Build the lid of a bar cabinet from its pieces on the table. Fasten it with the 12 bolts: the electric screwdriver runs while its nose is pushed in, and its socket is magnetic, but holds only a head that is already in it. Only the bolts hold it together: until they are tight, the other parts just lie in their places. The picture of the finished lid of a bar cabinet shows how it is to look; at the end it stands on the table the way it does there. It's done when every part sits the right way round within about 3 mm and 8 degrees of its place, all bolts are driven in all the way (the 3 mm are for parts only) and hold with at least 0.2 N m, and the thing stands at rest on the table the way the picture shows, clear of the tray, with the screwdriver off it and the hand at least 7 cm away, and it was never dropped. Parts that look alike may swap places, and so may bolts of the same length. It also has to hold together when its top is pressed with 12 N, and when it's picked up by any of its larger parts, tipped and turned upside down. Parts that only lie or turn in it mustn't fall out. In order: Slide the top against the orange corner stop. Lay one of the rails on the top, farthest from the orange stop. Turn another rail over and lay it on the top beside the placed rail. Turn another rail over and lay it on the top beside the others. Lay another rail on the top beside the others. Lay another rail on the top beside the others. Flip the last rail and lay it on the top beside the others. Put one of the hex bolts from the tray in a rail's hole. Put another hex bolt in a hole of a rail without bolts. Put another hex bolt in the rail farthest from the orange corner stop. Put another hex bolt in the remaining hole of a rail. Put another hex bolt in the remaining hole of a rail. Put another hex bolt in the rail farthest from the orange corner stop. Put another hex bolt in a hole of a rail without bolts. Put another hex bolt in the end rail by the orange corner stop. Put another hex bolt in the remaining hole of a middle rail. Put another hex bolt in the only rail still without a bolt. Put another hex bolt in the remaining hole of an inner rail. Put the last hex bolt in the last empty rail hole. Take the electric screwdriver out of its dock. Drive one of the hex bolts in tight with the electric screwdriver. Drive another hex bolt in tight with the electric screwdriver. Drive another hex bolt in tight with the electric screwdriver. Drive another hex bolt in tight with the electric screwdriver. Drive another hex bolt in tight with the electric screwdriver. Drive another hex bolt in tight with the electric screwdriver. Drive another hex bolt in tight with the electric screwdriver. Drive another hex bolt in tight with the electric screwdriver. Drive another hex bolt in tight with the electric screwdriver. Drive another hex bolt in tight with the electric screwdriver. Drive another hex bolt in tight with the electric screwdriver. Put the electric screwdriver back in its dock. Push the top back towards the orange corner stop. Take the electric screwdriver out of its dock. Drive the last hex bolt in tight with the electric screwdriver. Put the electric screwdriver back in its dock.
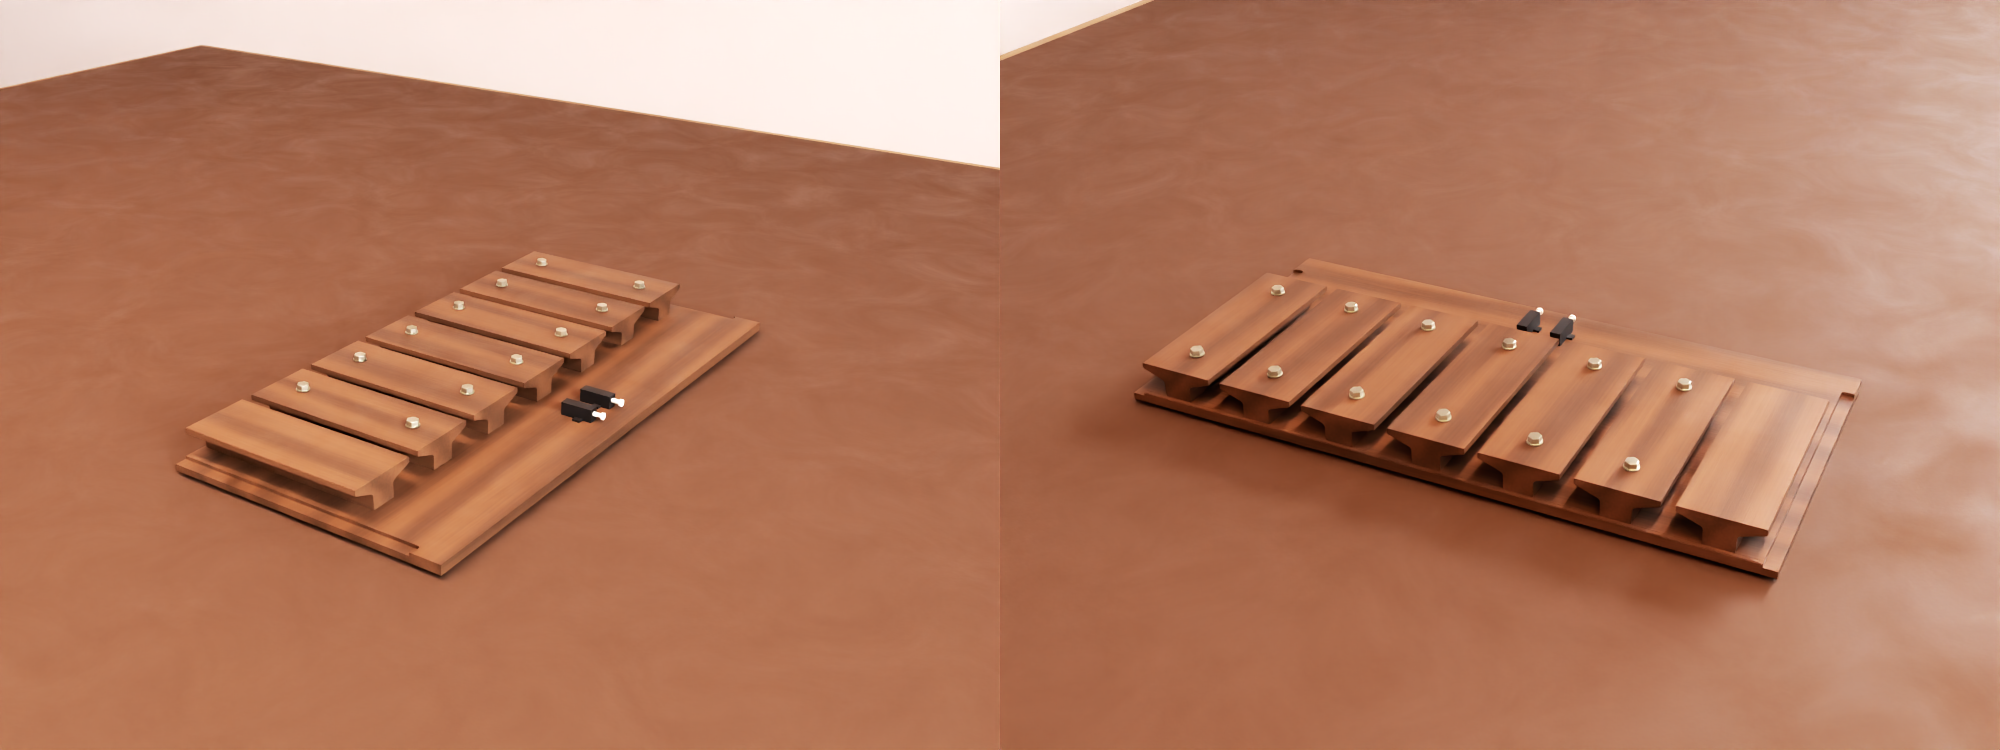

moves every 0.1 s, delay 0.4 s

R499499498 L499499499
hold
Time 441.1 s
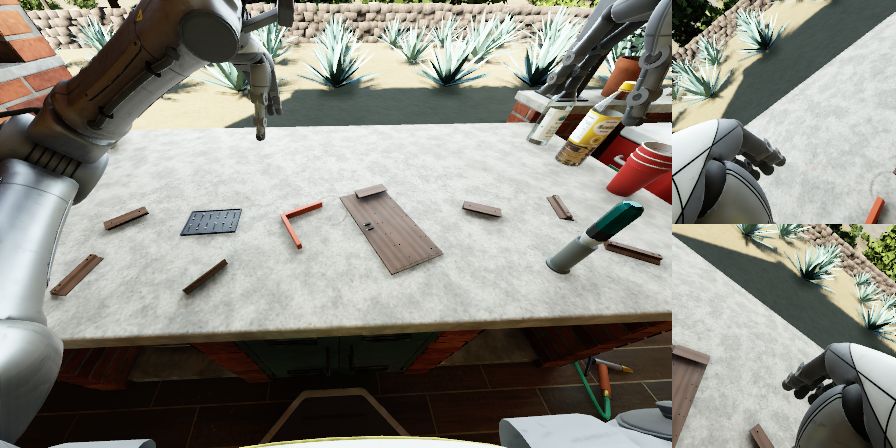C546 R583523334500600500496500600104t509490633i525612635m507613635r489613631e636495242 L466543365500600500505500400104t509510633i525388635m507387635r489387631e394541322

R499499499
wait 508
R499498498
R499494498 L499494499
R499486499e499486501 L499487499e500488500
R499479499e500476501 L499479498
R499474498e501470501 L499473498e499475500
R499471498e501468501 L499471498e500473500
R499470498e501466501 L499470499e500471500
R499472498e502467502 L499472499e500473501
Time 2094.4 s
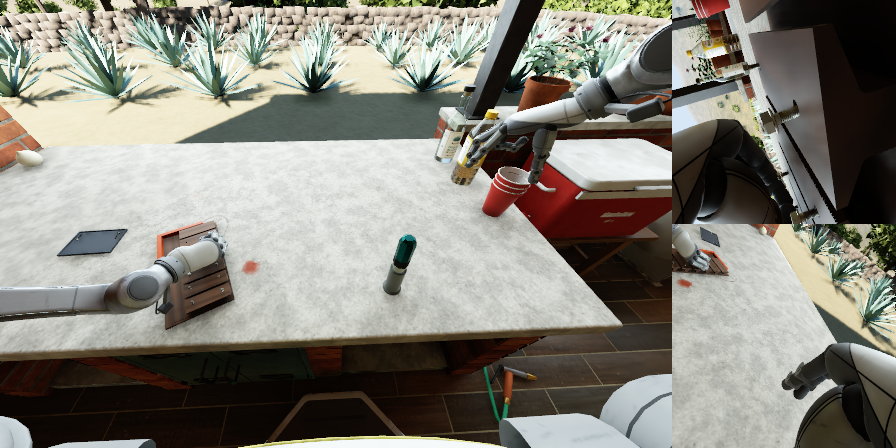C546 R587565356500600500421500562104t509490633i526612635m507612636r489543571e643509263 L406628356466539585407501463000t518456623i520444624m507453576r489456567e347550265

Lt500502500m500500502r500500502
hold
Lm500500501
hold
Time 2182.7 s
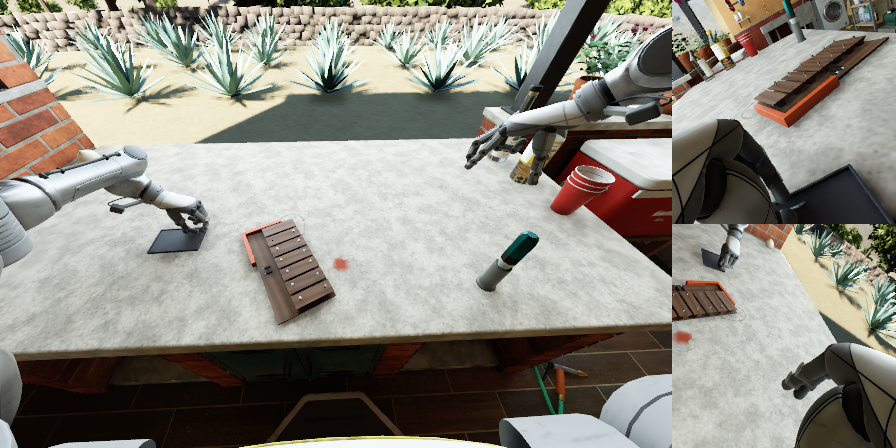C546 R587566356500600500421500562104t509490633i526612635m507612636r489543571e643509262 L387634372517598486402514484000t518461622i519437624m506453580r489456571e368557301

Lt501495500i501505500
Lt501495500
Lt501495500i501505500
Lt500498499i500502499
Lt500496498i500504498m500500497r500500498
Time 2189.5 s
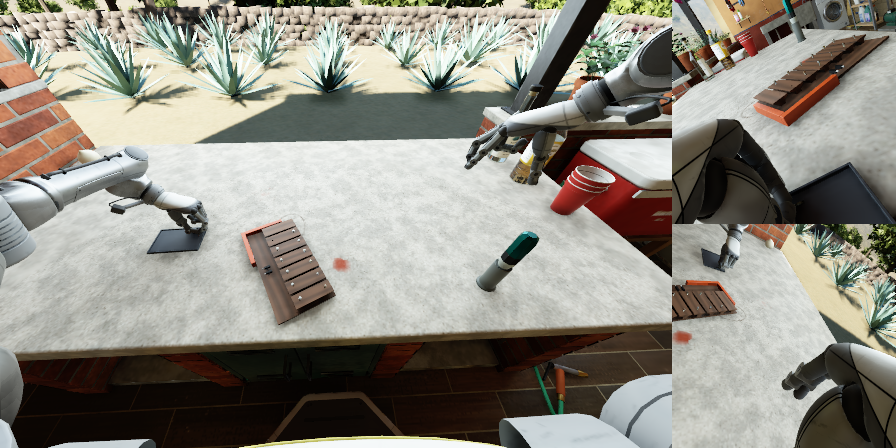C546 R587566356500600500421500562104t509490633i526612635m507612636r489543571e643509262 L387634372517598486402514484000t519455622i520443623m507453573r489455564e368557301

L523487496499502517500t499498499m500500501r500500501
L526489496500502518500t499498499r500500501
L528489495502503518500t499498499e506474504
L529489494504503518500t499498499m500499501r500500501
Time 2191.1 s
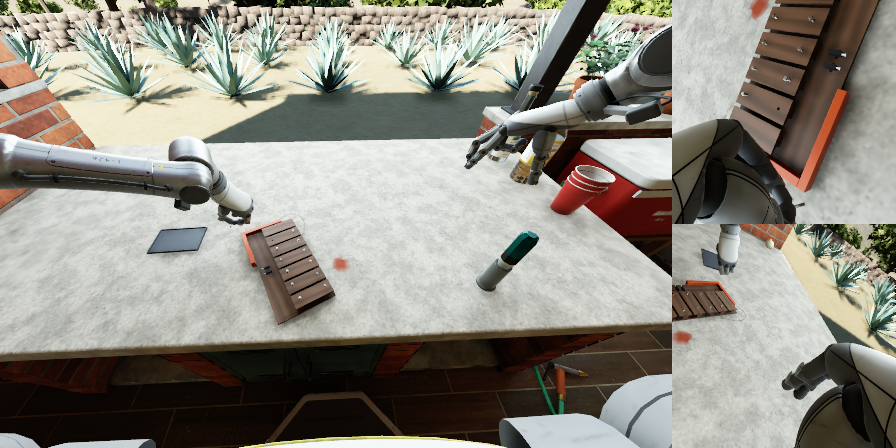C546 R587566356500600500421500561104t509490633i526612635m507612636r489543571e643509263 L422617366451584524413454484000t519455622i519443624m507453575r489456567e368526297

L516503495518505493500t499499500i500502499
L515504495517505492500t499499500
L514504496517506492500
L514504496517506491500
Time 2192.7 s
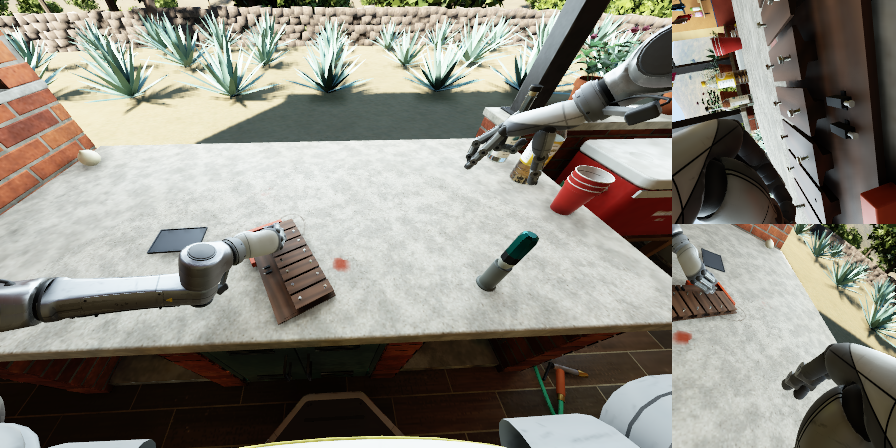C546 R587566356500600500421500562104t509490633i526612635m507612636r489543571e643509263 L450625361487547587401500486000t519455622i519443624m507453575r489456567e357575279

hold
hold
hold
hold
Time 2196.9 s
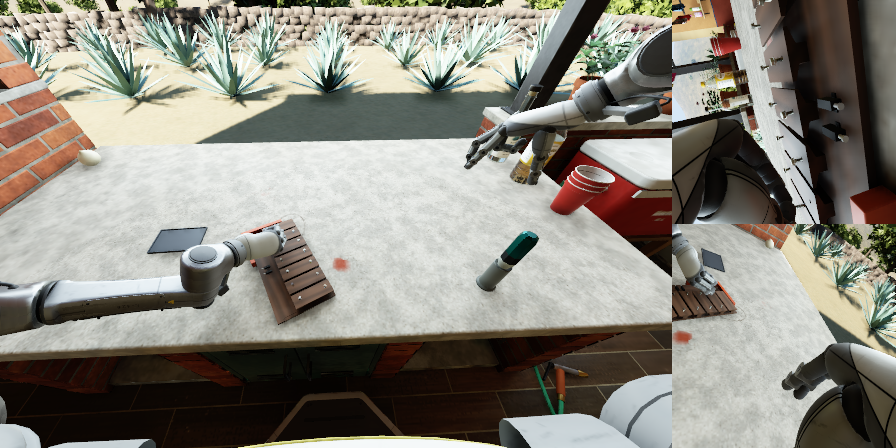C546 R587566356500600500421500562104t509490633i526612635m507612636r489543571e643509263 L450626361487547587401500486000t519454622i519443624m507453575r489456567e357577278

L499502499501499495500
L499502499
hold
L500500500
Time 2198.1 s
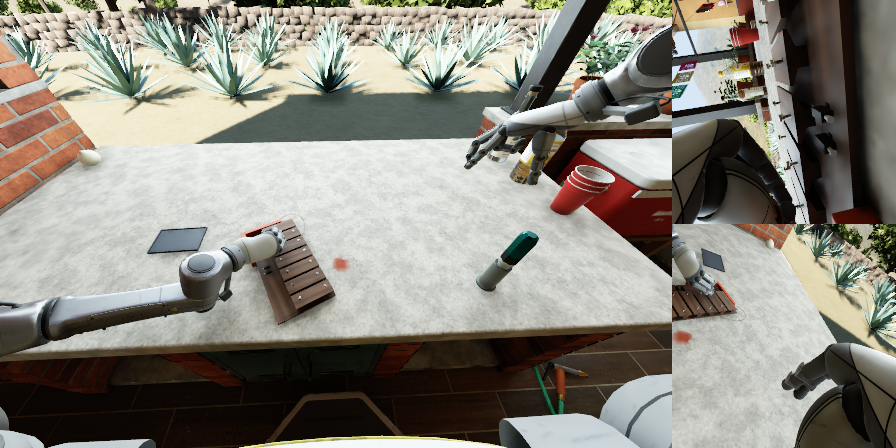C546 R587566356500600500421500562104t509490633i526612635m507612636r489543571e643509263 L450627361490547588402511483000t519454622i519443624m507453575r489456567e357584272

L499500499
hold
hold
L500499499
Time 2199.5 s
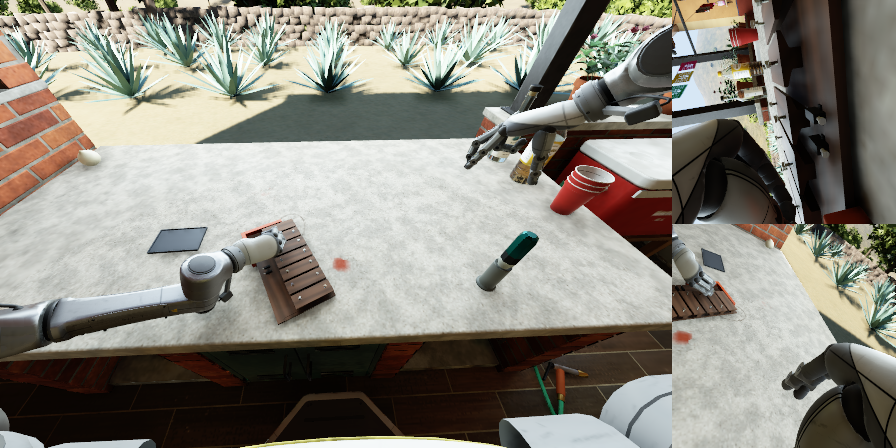C546 R587566356500600500421500562104t509490633i526612635m507612636r489543571e643509263 L450628361490547588402511482000t519454622i519443624m507453576r489456568e357585272

Li499496500m500500502
hold
hold
hold
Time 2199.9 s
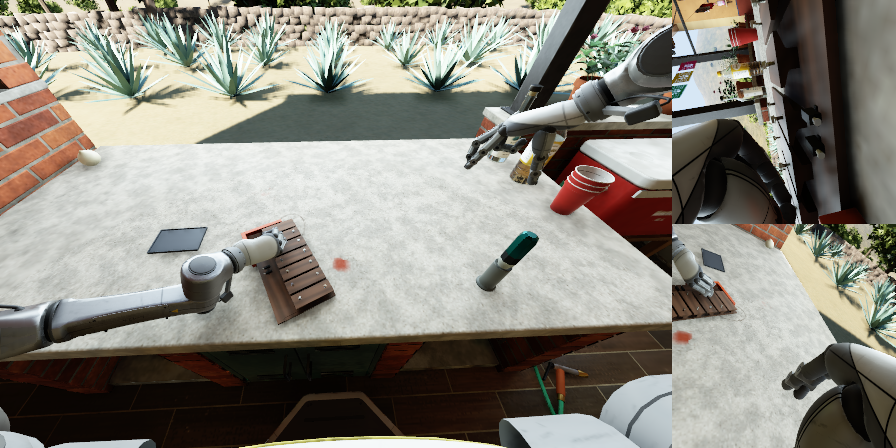C546 R587566356500600500421500562104t509490633i526612635m507612636r489543571e643509263 L450629361490547588402511482000t518457622i519440623m507453578r489457570e357585272

hold
hold
hold
hold
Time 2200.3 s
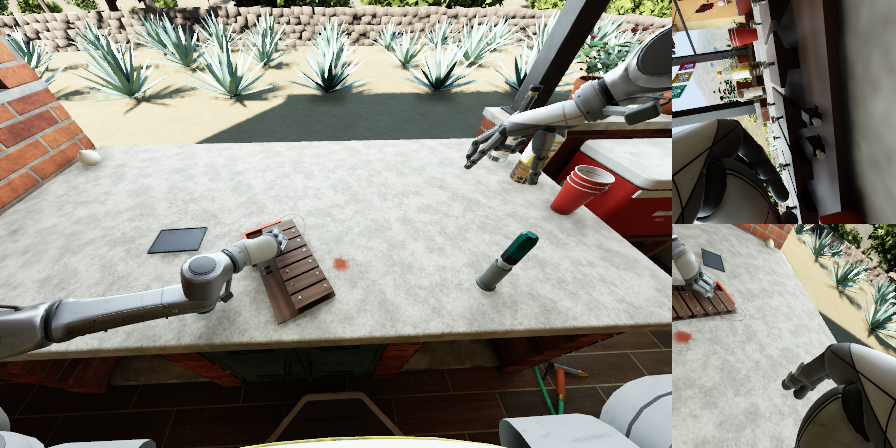C546 R587566356500600500421500562104t509490633i526612635m507612636r489543571e643509263 L450629361490547588402511482002t517463622i519436623m507453580r489457571e357585272

hold
hold
hold
hold
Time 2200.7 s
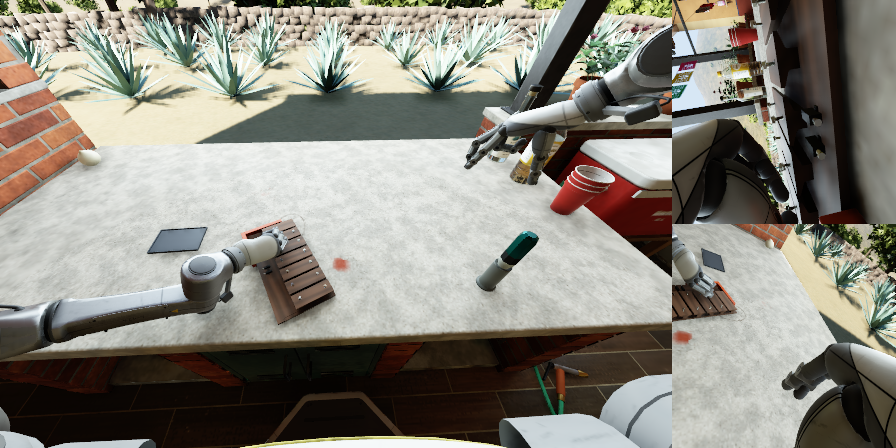C546 R587566356500600500421500562104t509490633i526612635m507612636r489543571e643509263 L450629361490547588402511482002t517463622i519436623m507453580r489457571e357585272

hold
hold
hold
hold
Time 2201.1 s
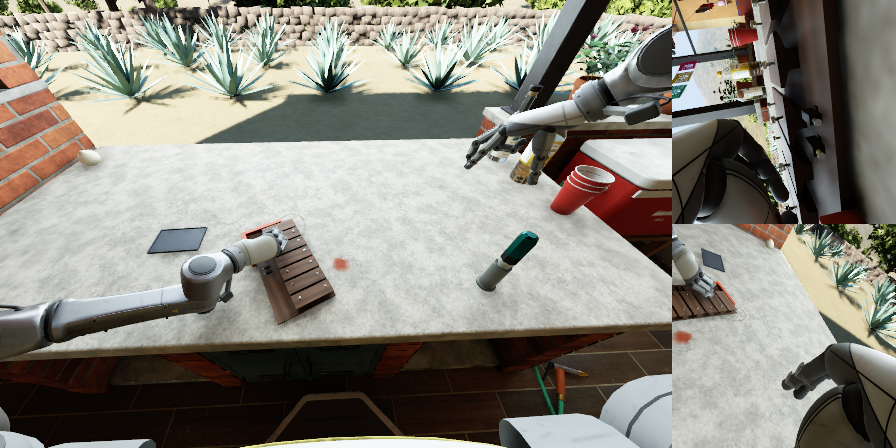C546 R587566356500600500421500562104t509490633i526612635m507612636r489543571e643509263 L450629361490547588402511482002t517463622i519436623m507453580r489457571e357585272

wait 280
L499497499
L498492497
L495485495500499500500e495486501
L491477493499498499500
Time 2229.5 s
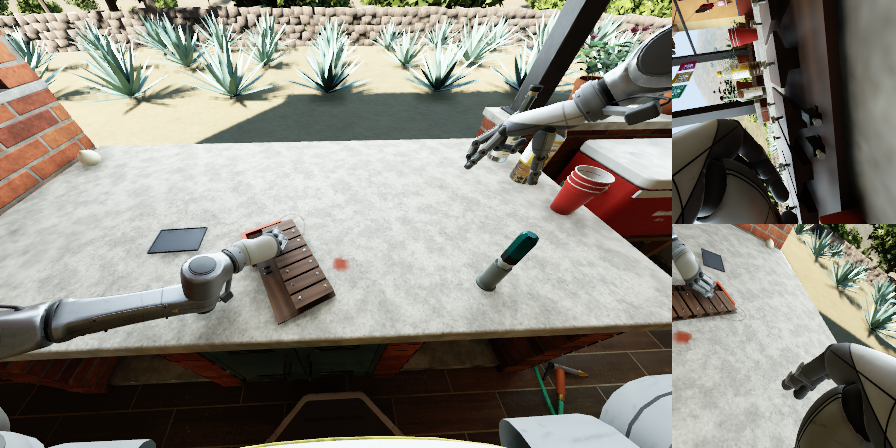C546 R587566356500600500421500562104t509490633i526612635m507612636r489543571e643509263 L450629361490547588402511482002t517463622i519436623m507453580r489457571e357585272

L487469494497495498500
L479462498495491497500
L473459501493488496500
L470457504491486495500e490450497
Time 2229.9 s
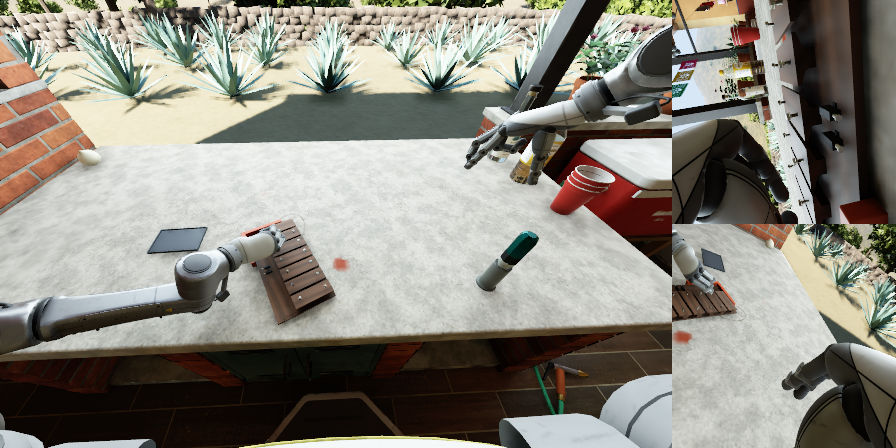C546 R587566356500600500421500561104t509490633i526612635m507612636r489543571e643509263 L448624359489547587402511482002t517463622i519436623m507453580r489457571e356582272

L469457506491485495500
L469458506491485495500
L469460506490485495500
L469461507490484495500
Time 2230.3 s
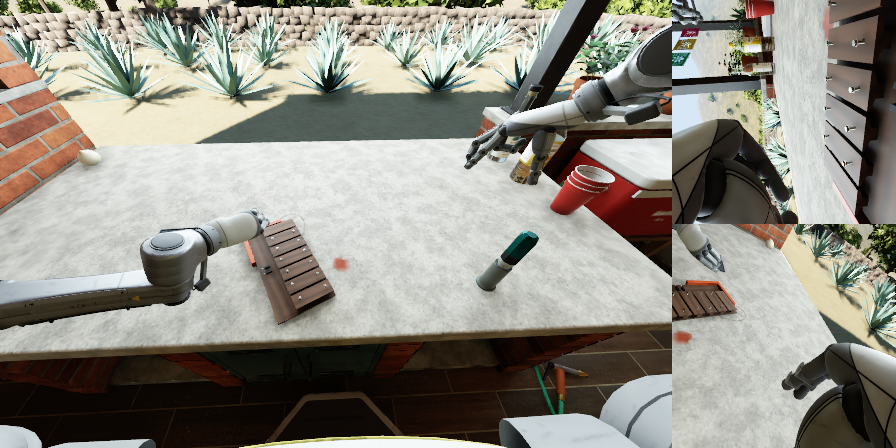C546 R587566356500600500421500562104t509490633i526612635m507612636r489543571e643509263 L438608359480556580407514467002t517463622i519436623m507453580r489457571e351567270

L469462508491484495500
L469463508491485495500
L468464507491485495500
L468465506490484494500
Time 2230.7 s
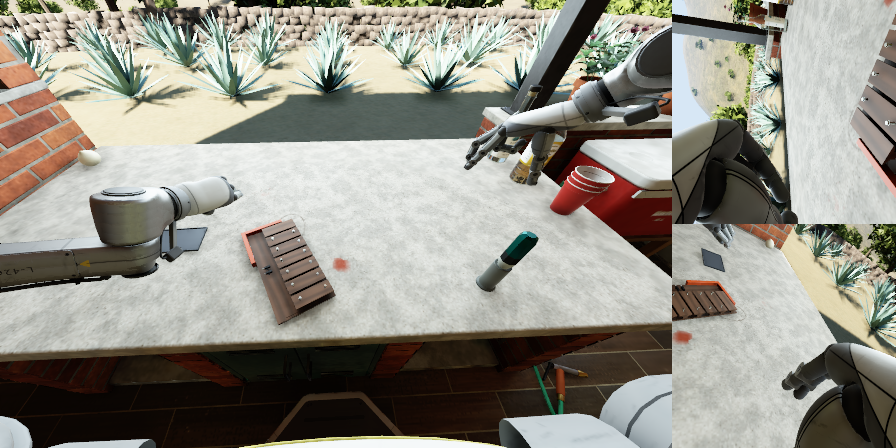C546 R587566356500600500421500561104t509490633i526612635m507612636r489543571e643509263 L426593361470567567416515447002t517463622i519436623m507453580r489457571e348546266

L468466506490484494500
L468467506491485495500
L470469506491486496500
L473472506492487496500
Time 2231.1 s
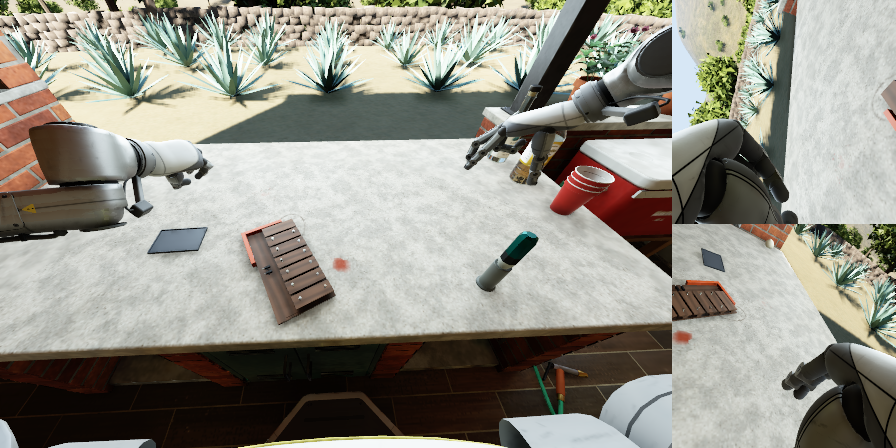C546 R587566356500600500421500562104t509490633i526612635m507612636r489543571e643509263 L410576364462580547434512426002t517463622i519436623m507453580r489457571e348532262

L478478505493489497500
L484485503495492498500
L491491501497495499500
hold
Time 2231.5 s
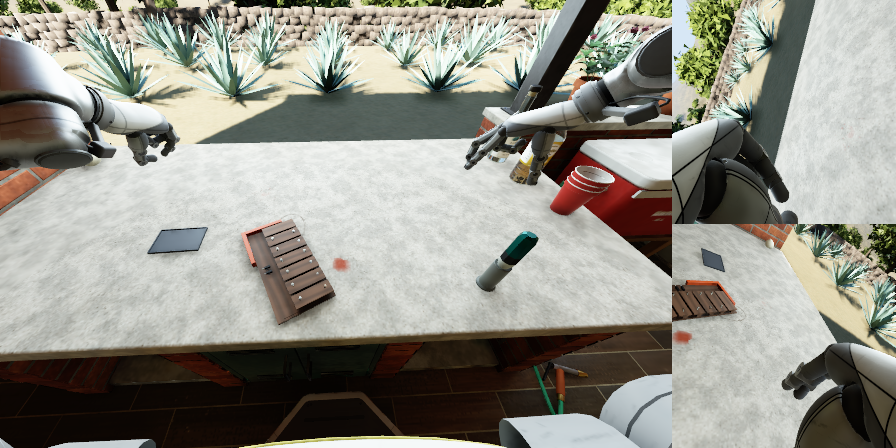C546 R587566356500600500421500562104t509490633i526612635m507612636r489543571e643509263 L397563366461588526453505412002t517463622i519436623m507453580r489457571e350524261

L499499499
hold
hold
hold
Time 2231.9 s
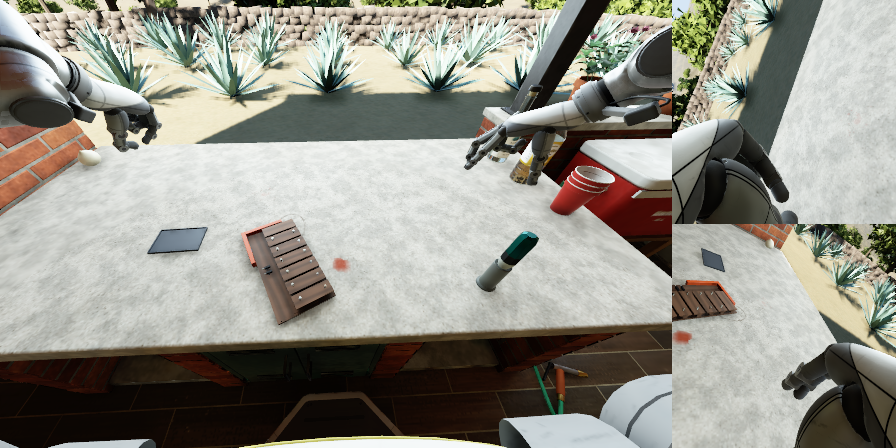C546 R587566356500600500421500562104t509490633i526612635m507612636r489543571e643509263 L391557367461591516462500407002t517463622i519436623m507453580r489457571e351522263

L500499499 B498495500
B493486500
B488476500
B484467500
B480458500
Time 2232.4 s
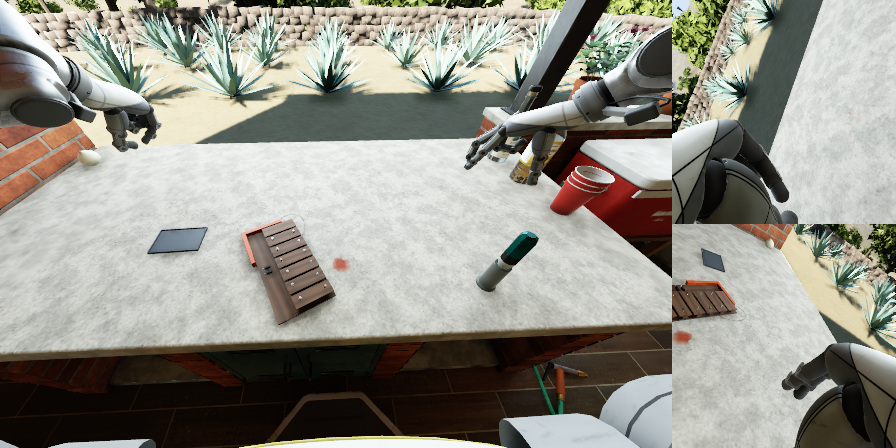C546 R587566356500600500421500562104t509490633i526612635m507612636r489543571e643509263 L391557367461591516462500407002t517463622i519436623m507453580r489457571e351522263

B476450501
B474445501
B473443500
B472442500
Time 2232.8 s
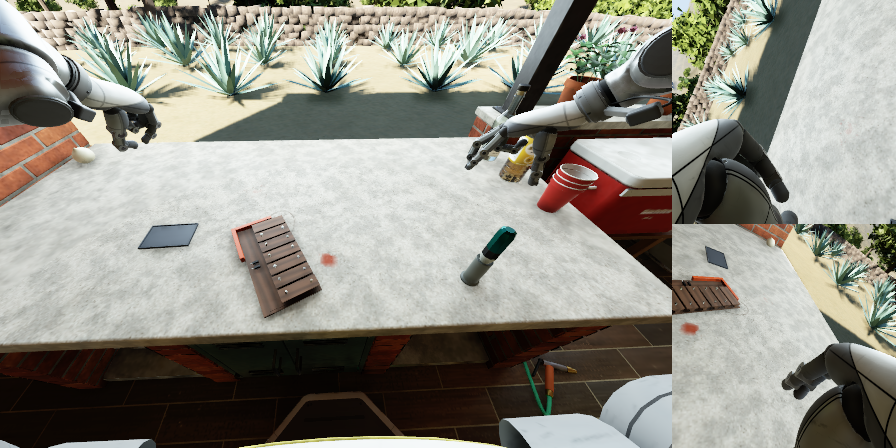C546 R588566356500600500421500562104t509490633i526612635m507612636r489543571e644509262 L391557367461591516462500407002t517463622i519436623m507453580r489457571e352521263

B472442500
B473444500
B475449500
B478455500
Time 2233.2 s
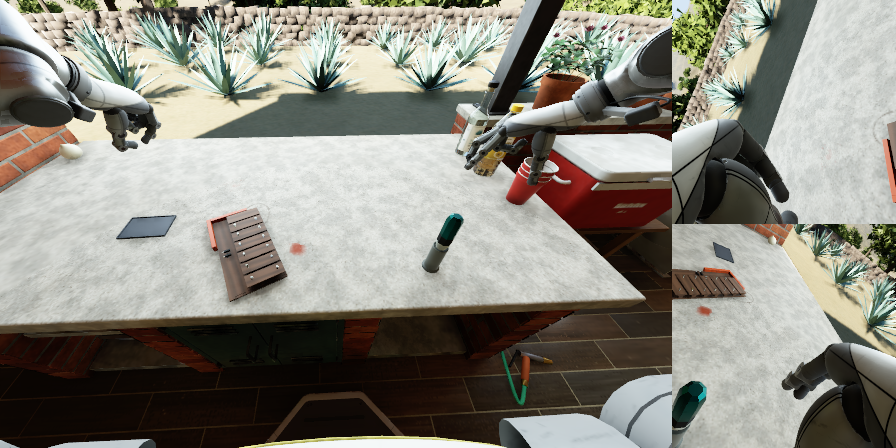C546 R587566356500600500421500562104t509490633i526612635m507612636r489543571e640509264 L391557367461591516462500407002t517463622i519436623m507453580r489457571e348522265

B482463500
B487472500
B492483500
B497493500
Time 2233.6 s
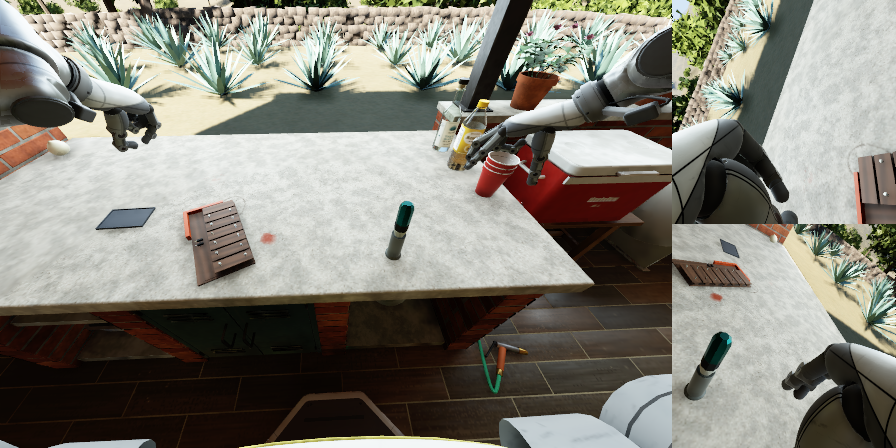C546 R587566356500600500421500561104t509490633i526612635m507612636r489543571e642509263 L391557368461591516462500407002t517463622i519436623m507453580r489457571e350522264

hold
hold
hold
hold
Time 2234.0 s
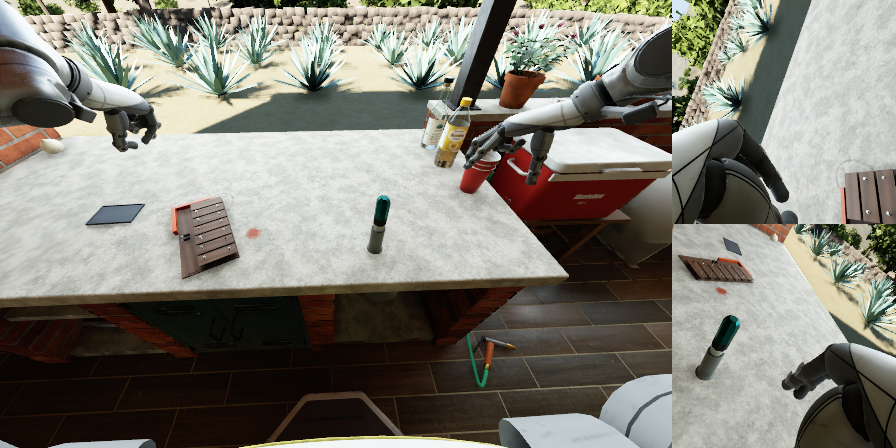C546 R587566356500600500421500562104t509490633i526612635m507612636r489543571e641509264 L390557368461591516462500407002t517463622i519436623m507453580r489457571e349522264

hold
hold
hold
hold
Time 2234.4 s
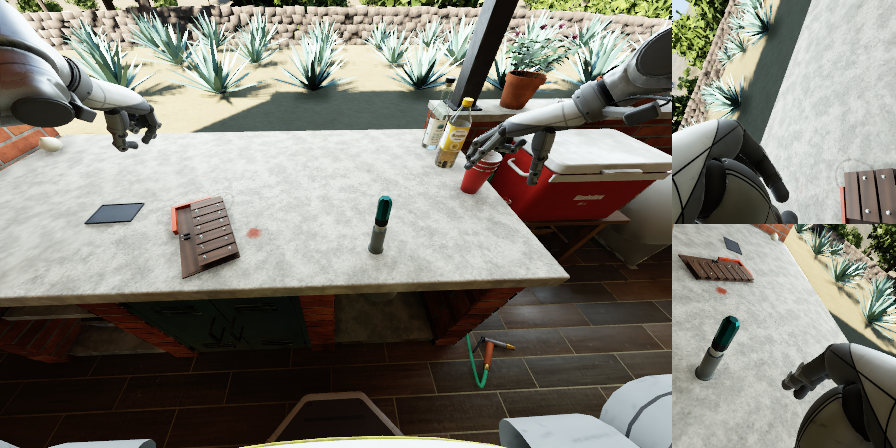C546 R587566356500600500421500562104t509490633i526612635m507612636r489543571e643509263 L391557367461591516462500407002t517463622i519436623m507453580r489457571e351522263

hold
hold
hold
hold
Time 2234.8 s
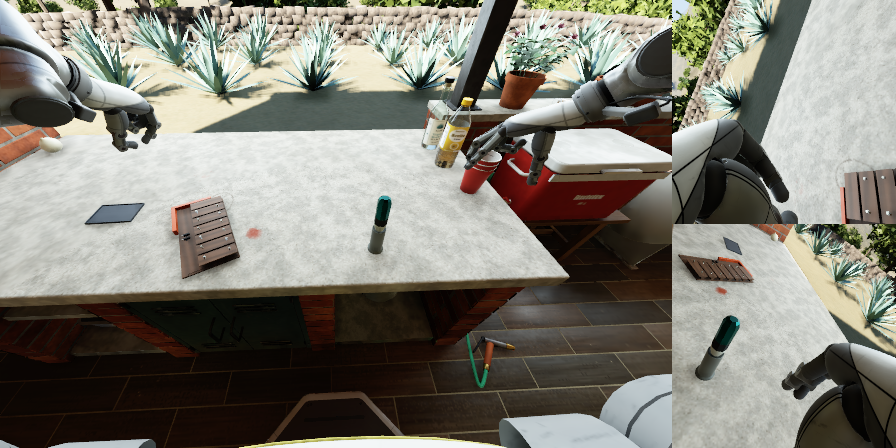C546 R587566356500600500421500561104t509490633i526612635m507612636r489543571e643509263 L391557367461591516462500407002t517463622i519436623m507453580r489457571e351522263

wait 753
Lt500501502i500497503m500500502
Lt498510508i499486510m499499515r500501506
Lt494527513i502469513m498484538r499500527
Lt493538509i504462507m499451549r498472553
Lt494535501i505472500m501440535r499441551
Lt497521497i505486498m502455513r500434527
Li503493499m501479501r501465505
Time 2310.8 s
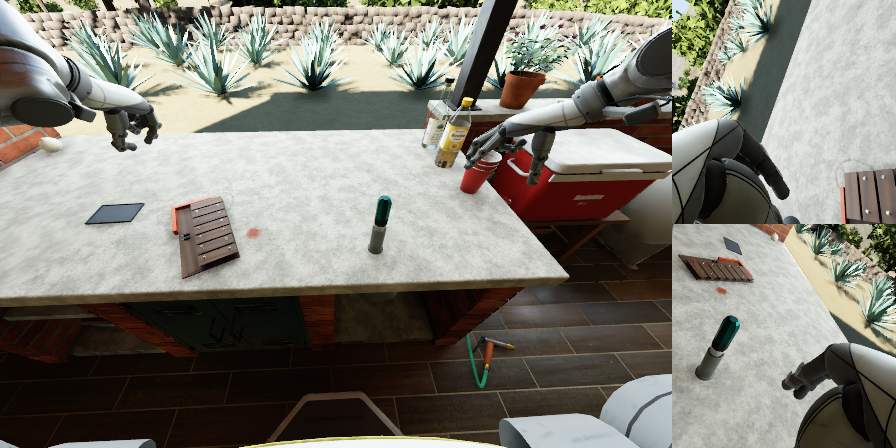C546 R587566356500600500421500562104t509490633i526612635m507612636r489543571e643509263 L391557367461591516462500407014t516469628i518425632m506453591r489458576e351522263

Lr501484498
hold
Lr500495499
hold
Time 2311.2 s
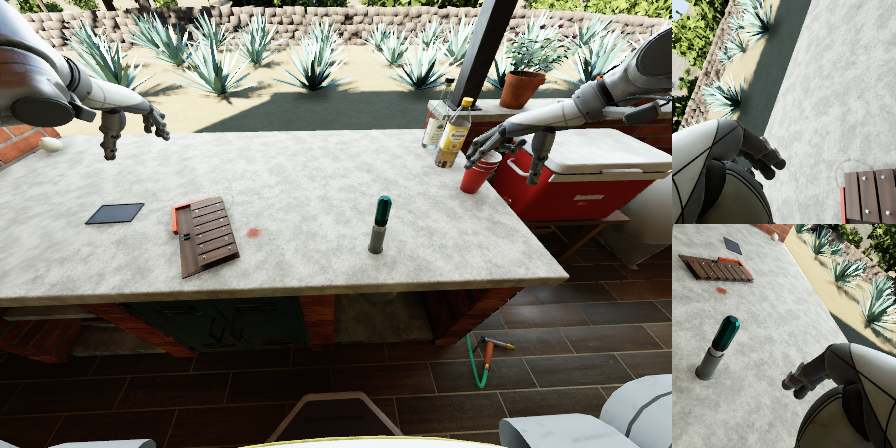C546 R587566356500600500421500562104t509490633i526612635m507612636r489543571e643509263 L391557367461591516462500407102t509509633i524390635m507391636r488396633e351522263

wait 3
L501499499t500499500i500501500m500501500r500501500
L505499498
L511500497500500499500t500498501i500502500m500502500r500502500
L521500497499499498500t500498501m500502500r500502500
L531500497499498497500t501496500i500503500
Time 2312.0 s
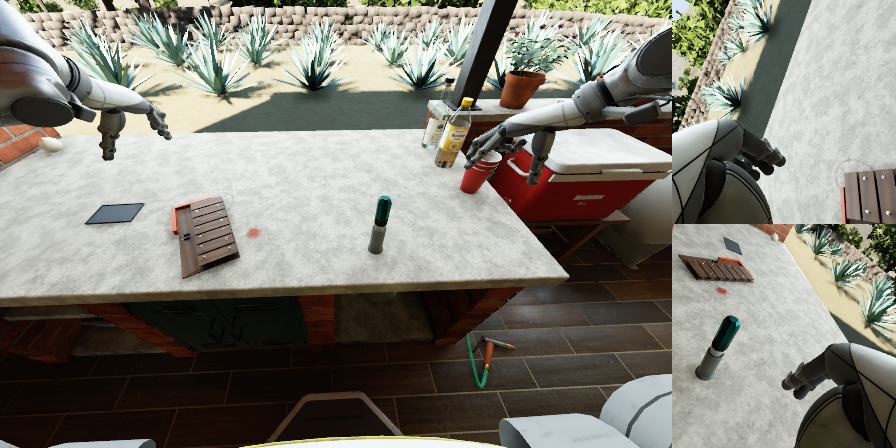C546 R587566356500600500421500562104t509490633i526612635m507612636r489543571e643509263 L391557367461591516462500407104t509510633i525388635m507387635r488387631e351522263

L542500498499498496500t501495500i500504500m500504500r500504500
L549500498499499496500t500494501i500505501m500503500r500507500
L553501496499499496500t500481502i500512502m500507500r500507500
L553502494499498496500t501477501i500514501m500508500r500506500e518499534
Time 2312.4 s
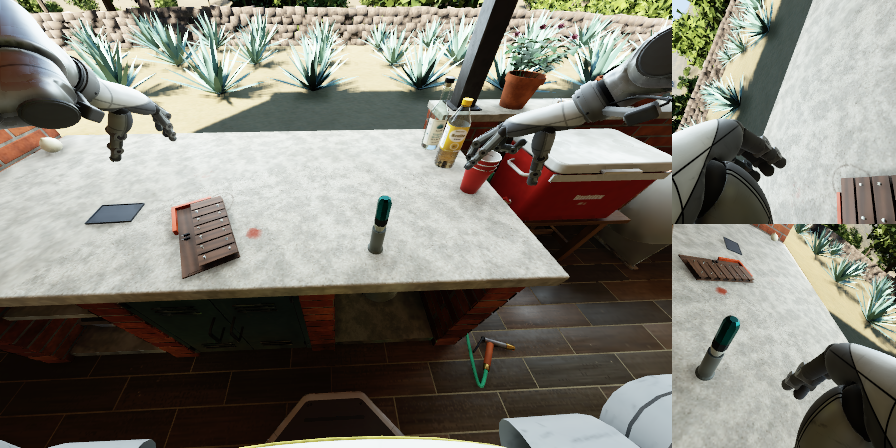C546 R587566356500600500421500562104t509490633i526612635m507612636r489543571e643509263 L396558367462591515463500407103t509508634i525390635m507389635r489389631e352522266

L551501494499498495500t501471499i499516501m500510500
L551501495498498495500t500477496i499514499m500510500r500505500
L550502494498498495500t500485496i500511498m500512499r500504500
L549502493499498495500t497516500i501497499m500506500r500510500
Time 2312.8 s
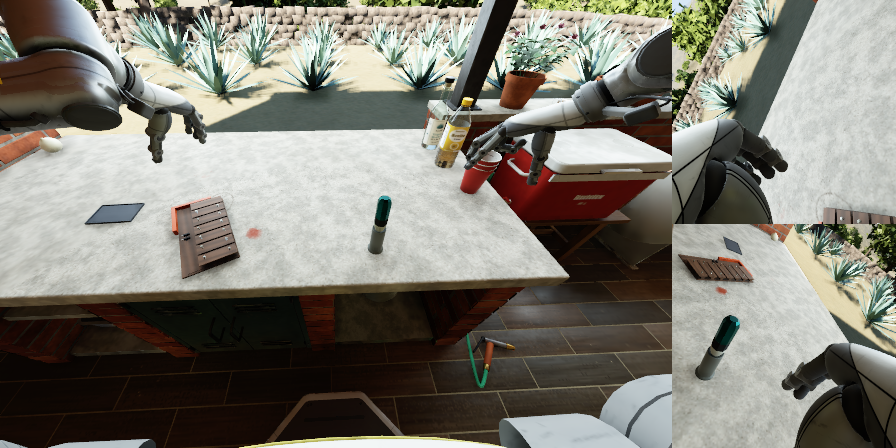C546 R587566356500600500421500562104t509490633i526612635m507612636r489543571e643509263 L417558366467594513465501406086t511498635i525398636m506394635r489396631e356523278

L549503494499498495500t496524501i501489499m500499500r500505500
L550503495499498495500t498511501i501499500m500505501r500511500e531499533
L551504496499499495500t500503500i500501500m500503500r500504500
L550505496499499495500t500503500i500498500m500499500r500499500
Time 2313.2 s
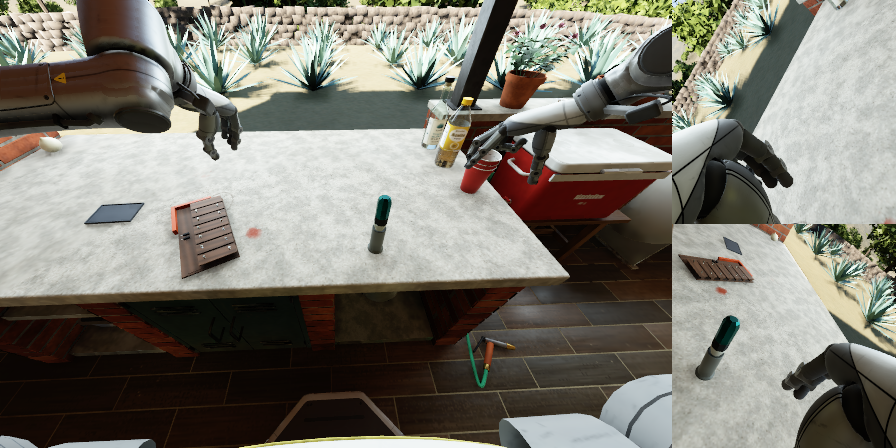C546 R587566356500600500421500562104t509490633i526612635m507612636r489543571e643509263 L437559364473596510468501405042t515469633i524416636m506406635r489401631e366522293

L549508496499498495500
L549509495499498496500t500501500i500499500m500499500r500499500
L549508495499498496500t500501500i500499500m500499500r500499500
L549507494499498495500e540503522
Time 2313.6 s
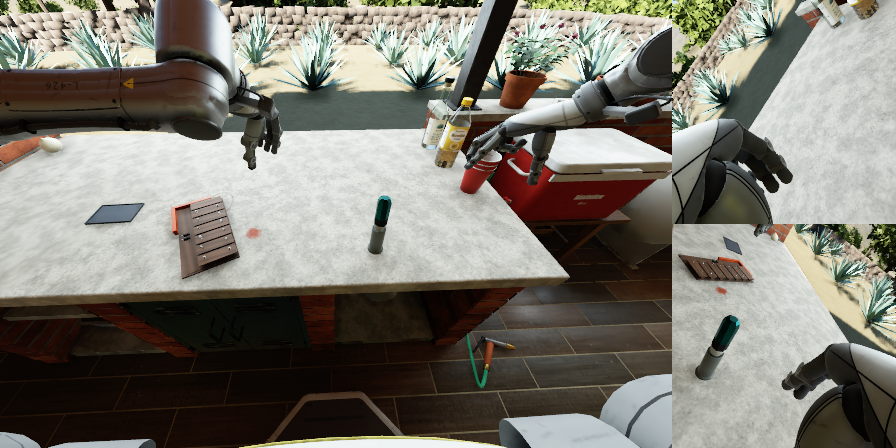C546 R587566356500600500421500562104t509490633i526612635m507612636r489543571e643509263 L462561362480598507472501404056t513485634i525414635m506413635r489413631e379522307

L550509494499499495500i500499500
L550510495499499495500
L548511495499498495500
L547511495499498495500
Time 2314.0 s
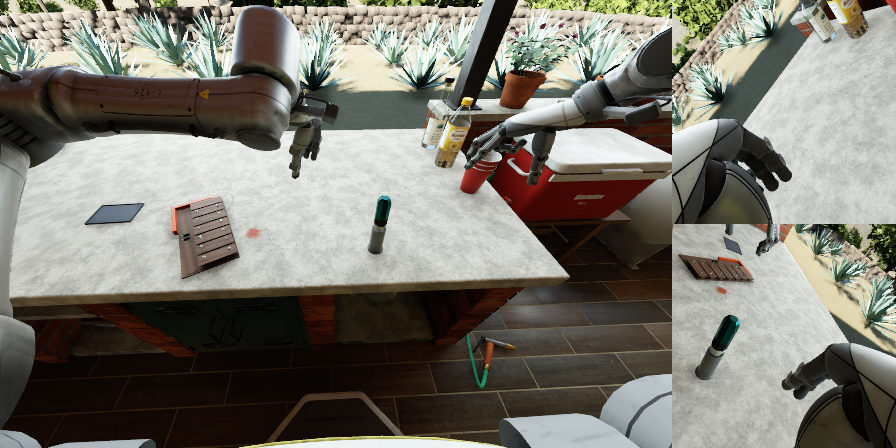C546 R587566356500600500421500562104t509490633i526612635m507612636r489543571e643509262 L484565360486599505475501403062t512488634i525410635m506410635r489409631e396524320

L547510495499498494500e541508510
L546510494500498495500
L537514495500499496500
L526519497500500497500
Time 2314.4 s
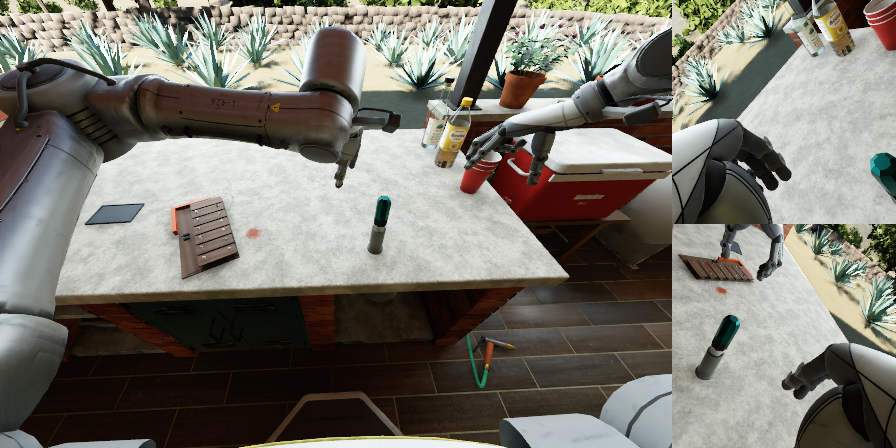C546 R587566356500600500421500562104t509490633i526612635m507612636r489543571e642509262 L507569359492600502478500403064t512489634i525409635m506409635r489409631e414527328

L512518499
L502511499
L498505499
L499501499500500499500
